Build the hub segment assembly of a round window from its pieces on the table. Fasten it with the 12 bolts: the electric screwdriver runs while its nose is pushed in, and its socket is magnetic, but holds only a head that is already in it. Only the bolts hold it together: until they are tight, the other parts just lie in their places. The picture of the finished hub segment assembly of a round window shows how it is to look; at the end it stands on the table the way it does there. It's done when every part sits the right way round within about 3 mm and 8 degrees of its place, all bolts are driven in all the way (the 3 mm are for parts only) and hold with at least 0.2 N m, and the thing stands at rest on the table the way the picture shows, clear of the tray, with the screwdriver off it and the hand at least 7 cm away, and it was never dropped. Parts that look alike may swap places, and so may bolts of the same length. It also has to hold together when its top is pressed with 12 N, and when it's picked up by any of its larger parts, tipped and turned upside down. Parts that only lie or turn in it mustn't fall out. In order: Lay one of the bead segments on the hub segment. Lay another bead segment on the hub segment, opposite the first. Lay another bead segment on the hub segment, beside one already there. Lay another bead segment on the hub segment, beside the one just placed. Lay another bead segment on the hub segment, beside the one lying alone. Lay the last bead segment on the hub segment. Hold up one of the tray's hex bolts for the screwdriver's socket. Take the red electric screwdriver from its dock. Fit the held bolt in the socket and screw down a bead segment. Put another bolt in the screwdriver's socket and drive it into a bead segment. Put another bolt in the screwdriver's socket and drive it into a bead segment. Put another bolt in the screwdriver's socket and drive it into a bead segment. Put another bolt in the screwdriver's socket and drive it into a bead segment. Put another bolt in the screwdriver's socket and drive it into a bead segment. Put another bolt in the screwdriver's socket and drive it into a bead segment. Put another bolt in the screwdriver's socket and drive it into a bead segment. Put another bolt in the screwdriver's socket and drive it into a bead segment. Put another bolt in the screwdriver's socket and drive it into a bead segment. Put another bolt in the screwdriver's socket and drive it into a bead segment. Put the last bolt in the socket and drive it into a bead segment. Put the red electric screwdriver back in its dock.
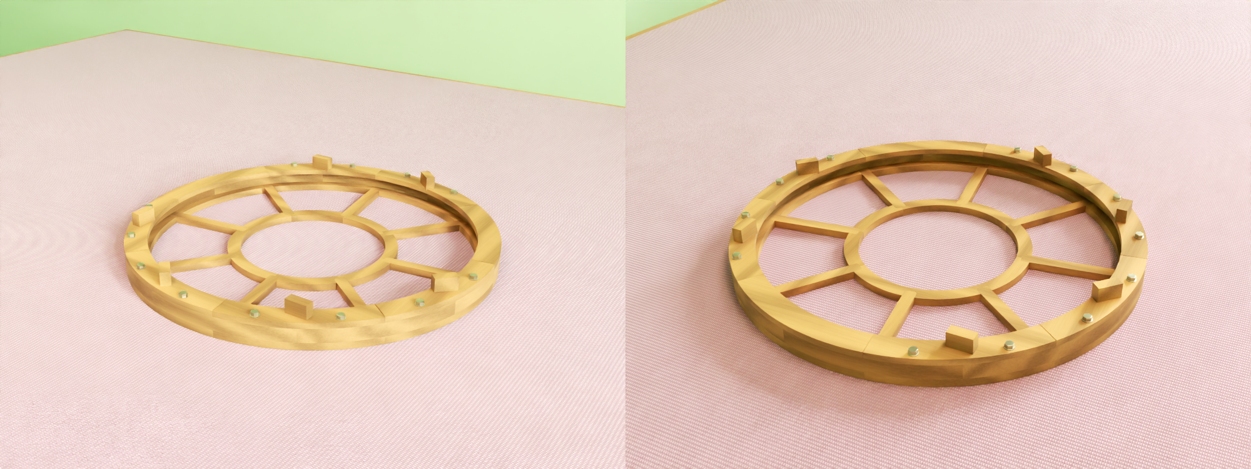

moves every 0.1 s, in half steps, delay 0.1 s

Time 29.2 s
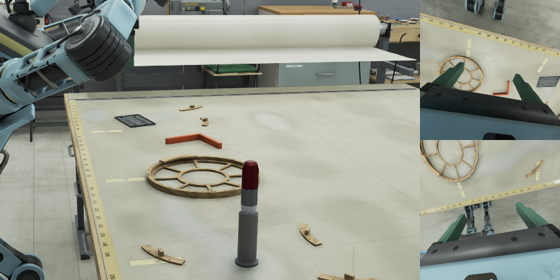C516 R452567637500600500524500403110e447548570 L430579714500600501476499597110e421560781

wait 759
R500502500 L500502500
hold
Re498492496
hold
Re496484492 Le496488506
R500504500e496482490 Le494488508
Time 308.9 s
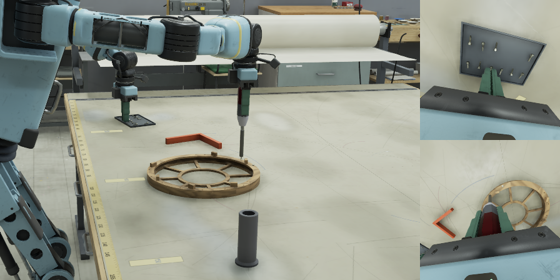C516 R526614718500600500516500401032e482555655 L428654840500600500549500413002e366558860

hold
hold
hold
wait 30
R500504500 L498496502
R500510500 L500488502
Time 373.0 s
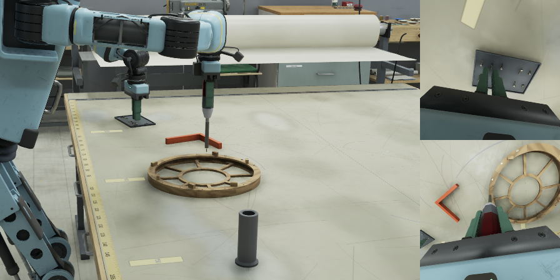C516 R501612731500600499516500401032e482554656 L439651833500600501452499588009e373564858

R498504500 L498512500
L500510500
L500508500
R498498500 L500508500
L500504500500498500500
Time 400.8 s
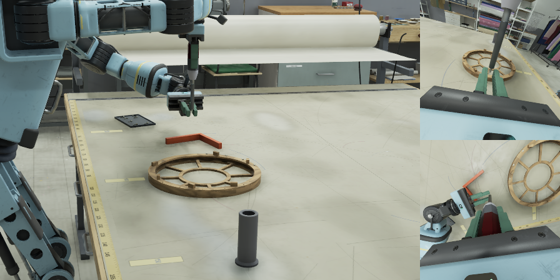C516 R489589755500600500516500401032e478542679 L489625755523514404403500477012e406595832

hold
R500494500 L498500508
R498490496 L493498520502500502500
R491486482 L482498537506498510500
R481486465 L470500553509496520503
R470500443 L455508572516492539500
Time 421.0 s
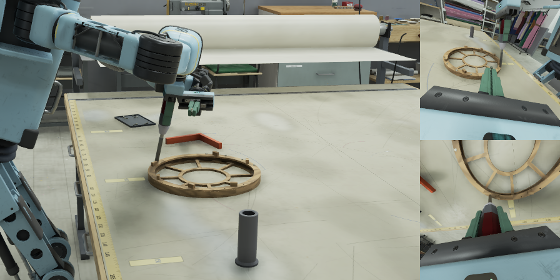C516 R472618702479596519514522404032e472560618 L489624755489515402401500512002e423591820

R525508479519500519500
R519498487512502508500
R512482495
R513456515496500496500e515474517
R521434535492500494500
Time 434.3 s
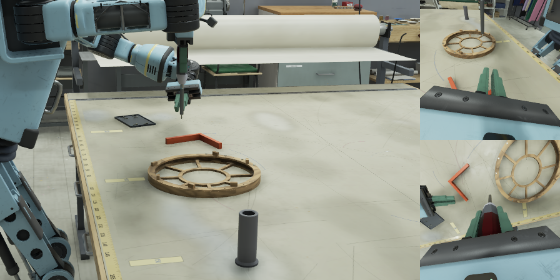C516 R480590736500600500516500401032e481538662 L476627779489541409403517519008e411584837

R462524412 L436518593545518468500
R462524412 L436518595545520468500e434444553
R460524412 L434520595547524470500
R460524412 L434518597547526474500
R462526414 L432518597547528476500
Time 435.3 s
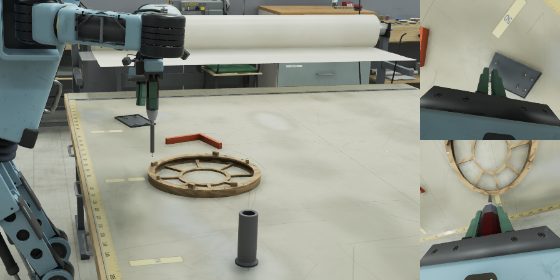C516 R463607696500600500516500401032e474548620 L441637831497597476438517577008e373560859

R500520496 L447534582536524494500
R500508500 L459538564526518495500
L470540543516510499500
L485534523508504500500
L494524510
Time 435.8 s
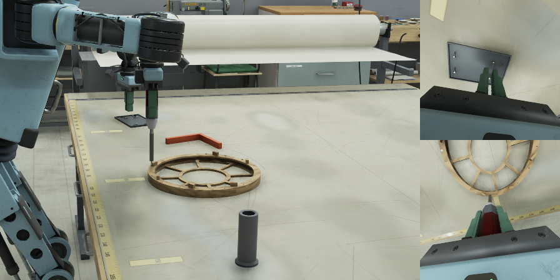C516 R463611695500600500516500401032e474550619 L430647848499600500453499588008e363556860

L498514500
hold
L500500500
hold
hold
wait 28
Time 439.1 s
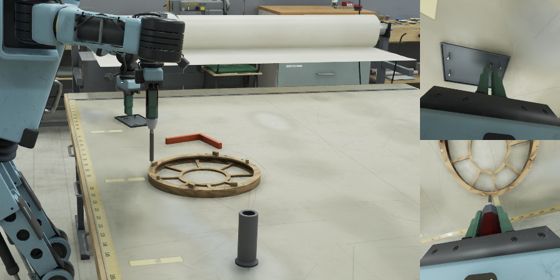C516 R463611695500600500516500401032e474550619 L430649848499600501453499588008e364557860

hold
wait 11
R496500498 L500504500
R492506498 L500508500500498500500
R492508498 L500514500
R498508498 L500514500
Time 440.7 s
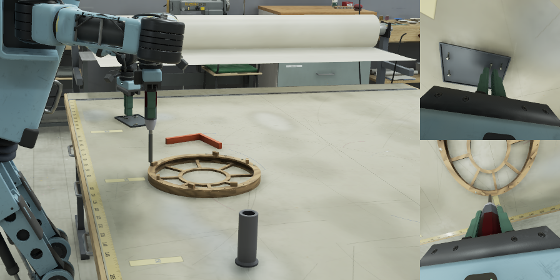C516 R462612695500600500516500401032e473550619 L430651848499600501452499588008e364558860

R500504500 L500514500
R500502500 L500512500
L500510500
R500500500 L500508500
hold
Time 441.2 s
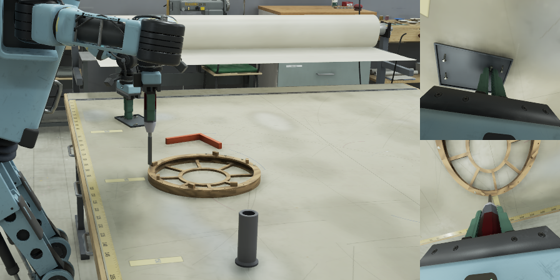C516 R462613694500600500516500401032e473551619 L430654848499600501452499588008e365559860

hold
R500498502 L500504500500500500492
hold
R502498500
hold
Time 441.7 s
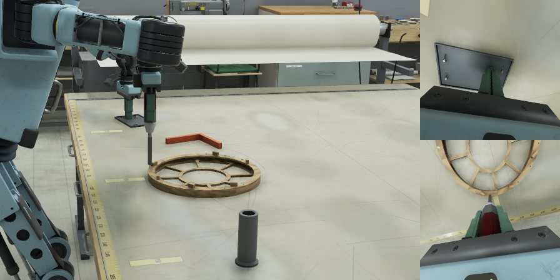C516 R462614694500600500516500401032e473551619 L430654848499600501452499588002e365559859

R500498500
R498500502
hold
hold
R500500502
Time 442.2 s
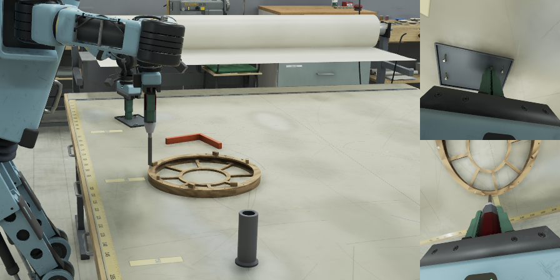C516 R462614694500600500516500401032e473552619 L430654848499600501452499588002e365559859

hold
R500498500
R500500500
hold
R500500500
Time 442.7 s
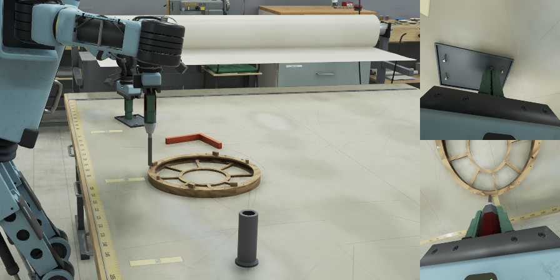C516 R462614694500600500516500401032e473552619 L430654848499600501452499588002e365559859

hold
hold
hold
hold
hold
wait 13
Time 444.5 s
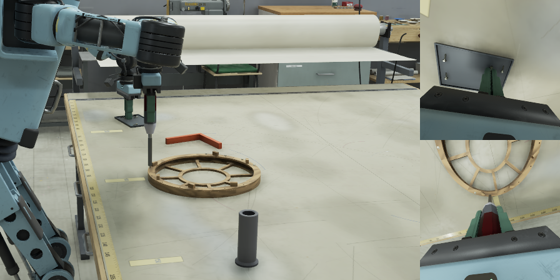C516 R462614694500600500516500401032e473552619 L430654848499600501452499588002e365559859

hold
hold
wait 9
R500500500 L498500502
R500506500 L498492500
R500512500 L500482498500498500500
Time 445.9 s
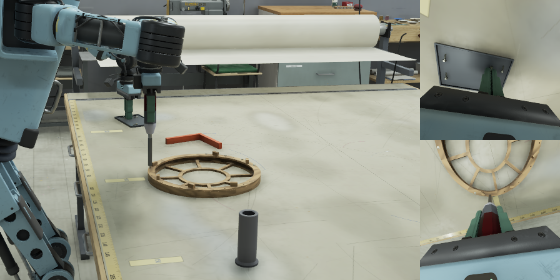C516 R462615694500600500516500401032e473552619 L430654848499600501452499588002e365559859

R500512502 L506474492496496500500
R500512502 L511468484492494500500
R500512500 L517462475488490498500
R500510500 L523458467484486497500
L528462457480482497500
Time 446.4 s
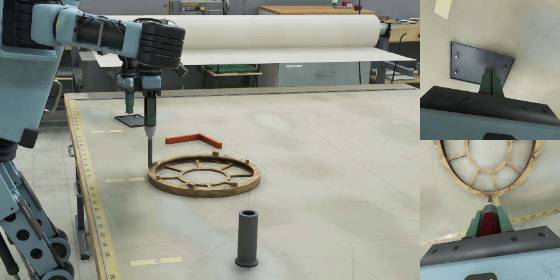C516 R462617695500600499516499401032e473553619 L432647845500600496448504585002e364557860

L534468449476480497500
R500508498 L538472448474478499500
L538476446474476499500e522502501
L538480442472476501500
R498508500 L539484440470476501500
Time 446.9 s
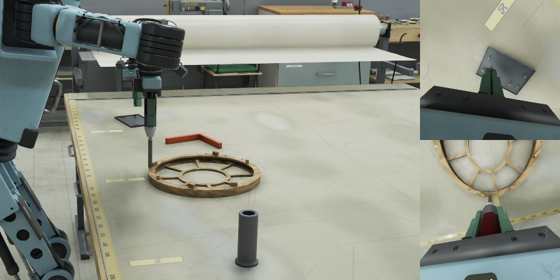C516 R462617695500600500516500401032e473553619 L441638832505597475433521571002e368557860

L541484440468474503500
L543486440468474505500
R500508500 L543484438468476505500
L541484440466476505500
L539486440466476509500
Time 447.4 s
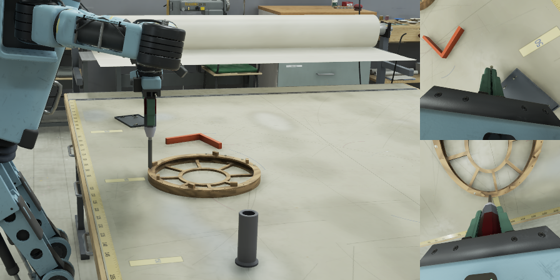C516 R462617695500600499516499401032e474554619 L452634816511586451418536545002e375562859

R498510498 L540488442466478511500
L541490440466480511500
L542490442464480510500
L542488442463480512500
L540488444465482515500
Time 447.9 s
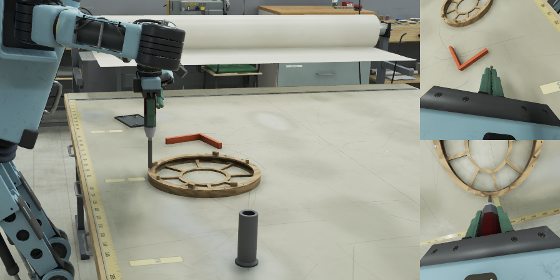C516 R462617694500600500516500401032e473554619 L462631799516568428408537515002e383569856

L540486442465484515500e535526481
L541486440465484515500
L541486440467486515500
L541490440467488515500
L540490442469490515500
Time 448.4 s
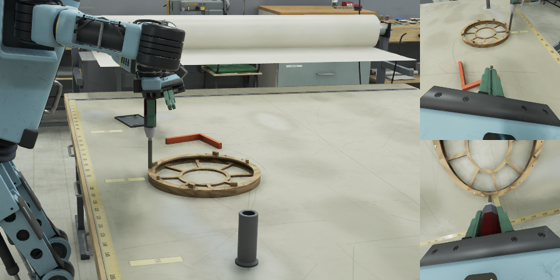C516 R462617694500600500516500401032e473554619 L473627783520544413404525490002e392578851

R500510500 L540490442469492515500
L536492443471494515500
L532494447475494513500
L528492449478494511500
L526494451482496511500
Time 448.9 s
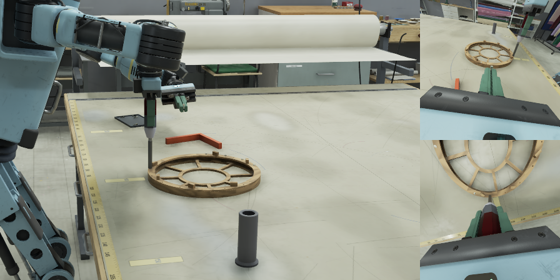C516 R462617695500600500516500401032e473554619 L483625768522523405402507479002e401588841

R500510500 L522498459488498507500
L517500467
L511502472
L507502478
L505502484
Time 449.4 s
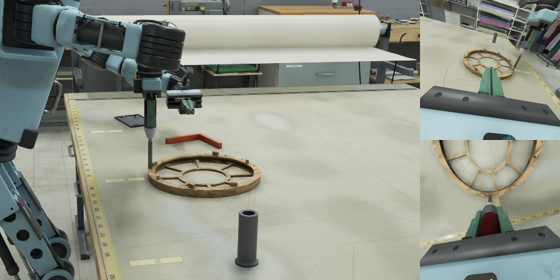C516 R462618695500600499516499401032e474554619 L488624758523514404403500477002e406592834

L504502488
hold
hold
hold
L500500500
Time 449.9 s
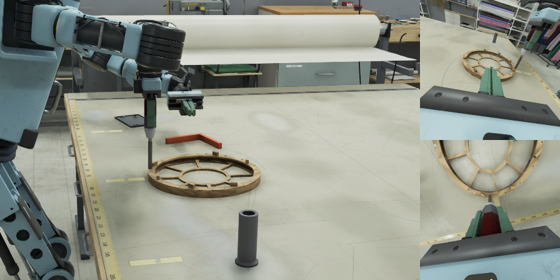C516 R462618695500600499516499401032e474554619 L489624755523515404403500477002e408593833

hold
hold
hold
hold
hold
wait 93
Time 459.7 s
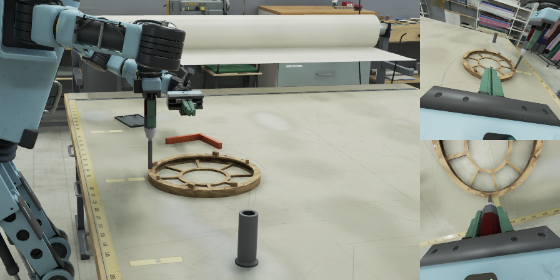C516 R462618695500600499516499401032e474554619 L489624755523515404403500477002e408593833

hold
hold
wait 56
R504504496504500504500
R510498490508500508500
R519498483513500517500
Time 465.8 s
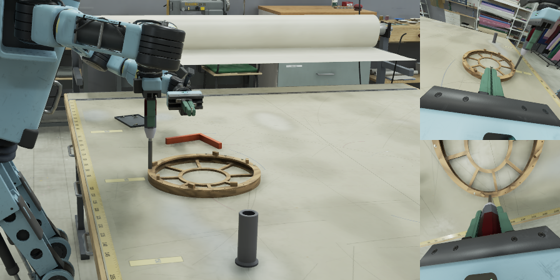C516 R462618694499600500516500401032e473554618 L489624755523515404403500477002e408593833

R527502475519500523500
R531508471525500527500
R533510469525500529500
R531512473521500527500
R529512479517500523500e481504479
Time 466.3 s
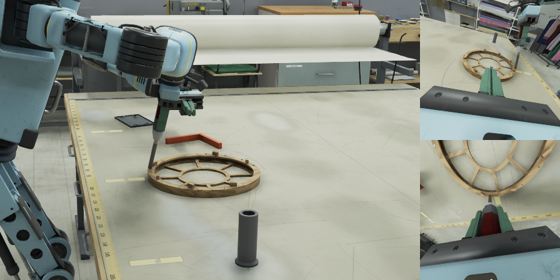C516 R469618688476595519514523404032e464556604 L489624755523515404403500477002e408593833

R521502485511502512500
R512490493
R514466511498500498500
R521440533494500496500
R524434559492500492500
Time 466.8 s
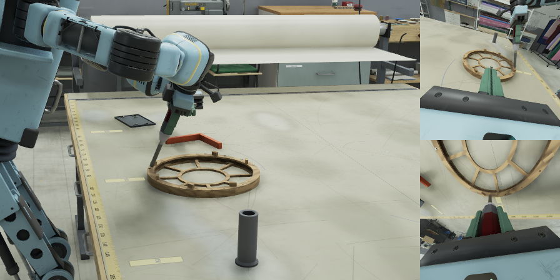C516 R474617686467590528510533406032e461555601 L489624755523515404403500477002e408593833

R523442581491500488500
R520448593491500488500e558468589
R518450599491500486500 Le504498504
R520454597489500486500
R520452597489500484500
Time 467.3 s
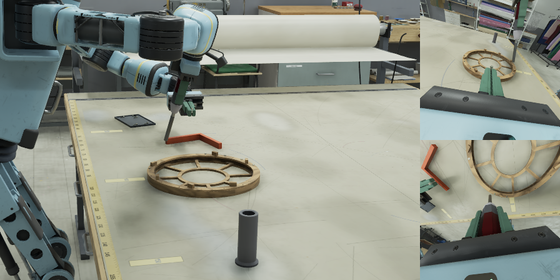C516 R480602707476595519513523404032e475548621 L489625755523515404403500477002e408593833

R520454595487500483500
R518452593487500483500
R518454595489500486500
R518456595491500486500
R518460591491500486500
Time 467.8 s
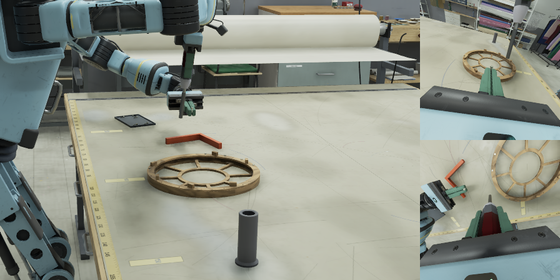C516 R485589732490599507516509402032e482538652 L489624755523515404403500477002e408592834

R516464585491500488500
R513476573494500492500e480474587
R512486559496500494500
R510500536
R505512518
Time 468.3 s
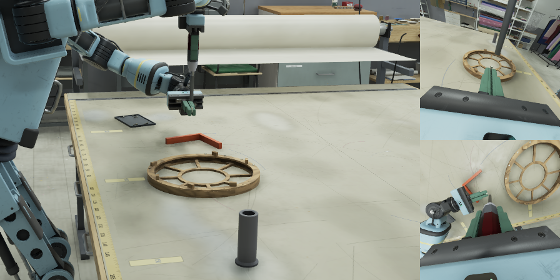C516 R489581754499600500516500401032e478530677 L489624755523515404403500477002e408592833

R504510504
hold
hold
hold
R500500500
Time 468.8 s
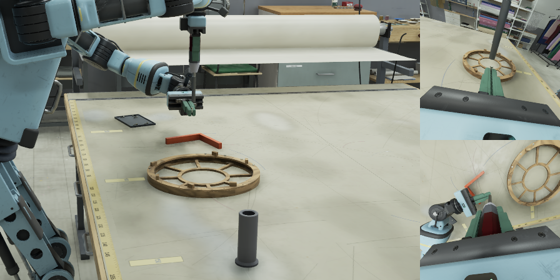C516 R490583756500600500516500401032e477531680 L489624755523515404403500477002e408592833

hold
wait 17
R498500500
R494506498
R492512496
R494516496
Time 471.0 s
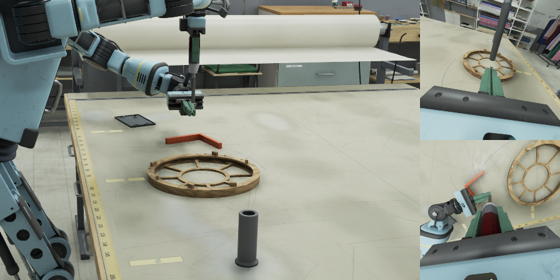C516 R490584756500600500516500401032e477532680 L489624755523515404403500477002e408592833

R500516500
R502512502
R500506500500510500500
R500502500500552500500 L500498500
R500500498500596500500
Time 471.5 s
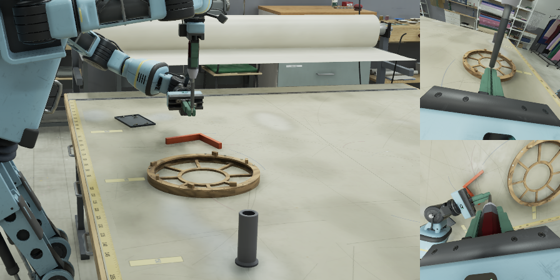C516 R489588755500600500513500401032e478534679 L489625755523515404403500477002e408592833

R500500500500614500500 L500496500498500500500
R498500500500618500500
R498502500500618500500
R498502500500596500500e498488500
R498502500500512500500
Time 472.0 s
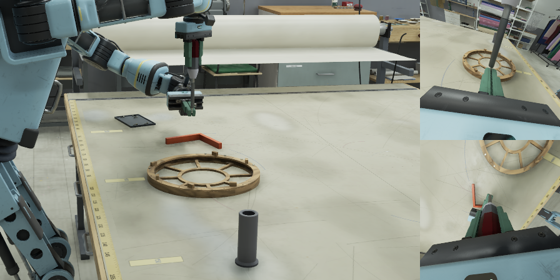C516 R489588755500600500424500435032e477532679 L489624755523515404403500477002e408592833

R498500500500428500500
R500502500500388500500
R502502498500380500500
R502502500500380500500
R500500502500392500500
